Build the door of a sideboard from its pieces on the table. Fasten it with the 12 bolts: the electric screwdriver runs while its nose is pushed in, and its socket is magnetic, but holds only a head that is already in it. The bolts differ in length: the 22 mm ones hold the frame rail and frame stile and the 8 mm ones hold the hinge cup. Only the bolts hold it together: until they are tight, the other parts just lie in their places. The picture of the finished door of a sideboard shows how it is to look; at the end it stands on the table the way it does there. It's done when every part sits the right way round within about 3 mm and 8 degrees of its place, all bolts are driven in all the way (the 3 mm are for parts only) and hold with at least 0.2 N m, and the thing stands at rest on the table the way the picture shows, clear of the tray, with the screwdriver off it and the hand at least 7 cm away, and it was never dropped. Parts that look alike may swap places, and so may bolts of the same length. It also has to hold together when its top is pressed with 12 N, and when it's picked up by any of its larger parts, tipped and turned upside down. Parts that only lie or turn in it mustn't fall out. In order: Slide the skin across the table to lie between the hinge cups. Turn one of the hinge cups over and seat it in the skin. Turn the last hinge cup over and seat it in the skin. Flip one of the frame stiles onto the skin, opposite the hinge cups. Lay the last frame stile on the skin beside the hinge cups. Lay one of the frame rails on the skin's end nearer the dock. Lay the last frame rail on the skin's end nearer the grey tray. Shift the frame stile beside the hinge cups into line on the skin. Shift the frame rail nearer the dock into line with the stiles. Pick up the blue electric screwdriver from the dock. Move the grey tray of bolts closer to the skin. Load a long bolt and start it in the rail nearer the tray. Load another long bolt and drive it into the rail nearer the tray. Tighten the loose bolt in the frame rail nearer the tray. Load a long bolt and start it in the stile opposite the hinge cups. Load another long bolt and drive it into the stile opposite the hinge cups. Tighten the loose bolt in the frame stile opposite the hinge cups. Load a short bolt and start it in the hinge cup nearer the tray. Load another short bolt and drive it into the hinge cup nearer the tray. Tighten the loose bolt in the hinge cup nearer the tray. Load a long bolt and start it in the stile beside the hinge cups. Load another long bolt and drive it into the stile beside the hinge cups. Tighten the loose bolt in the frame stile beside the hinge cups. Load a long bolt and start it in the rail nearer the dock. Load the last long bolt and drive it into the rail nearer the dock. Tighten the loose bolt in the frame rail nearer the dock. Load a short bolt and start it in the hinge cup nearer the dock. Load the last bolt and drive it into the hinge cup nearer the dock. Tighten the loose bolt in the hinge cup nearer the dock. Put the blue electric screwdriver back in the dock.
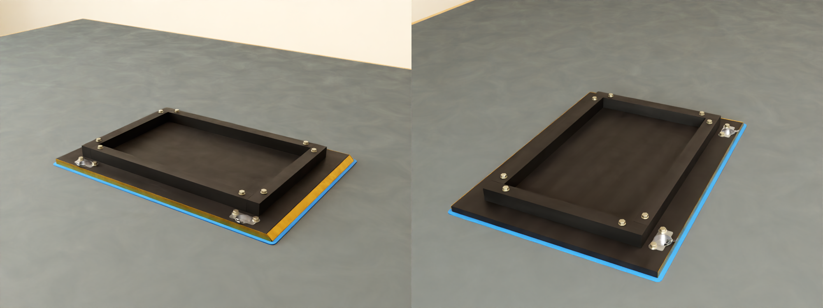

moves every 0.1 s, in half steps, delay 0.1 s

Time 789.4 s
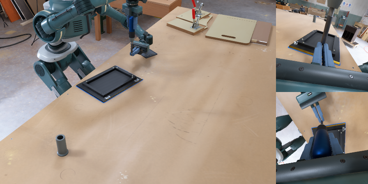C535 R494683668499600499579500438035e437635621 L493726667453503412412500547009e485723783

R498498500
hold
L502498502
L504498504
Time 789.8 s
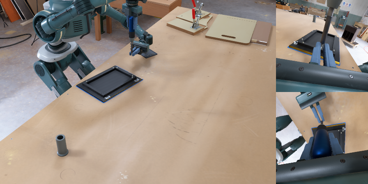C535 R494683668500600499579499438035e437635620 L493726667453503412412500547008e485723783

R500498500 L509498511
R500496500 L516498520500496500500
R498492496 L527500525506490499500
R495488492 L536502522510482497500
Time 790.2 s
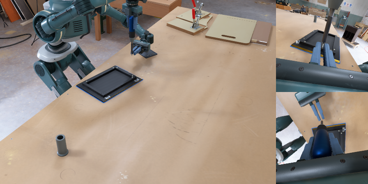C535 R494683668499600499579500438035e437635620 L497726671456504410410500544009e485721786

R490486477 L550502515517470494500
R482486460 L561504508523460494505
R474490438e465490451 L564504501525454493500
R468494421 L564506501527452493500
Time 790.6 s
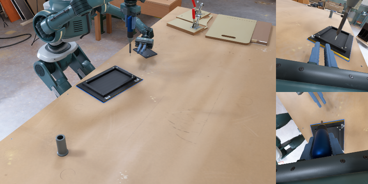C535 R490681660500600499579500438035e432633613 L509726673482520404402499518014e486712793

R468498421 L555504502526458497497
R473498432 L541502506521466504500
R476500442 L529502509519470506500
R476502442 L525504509519472510500
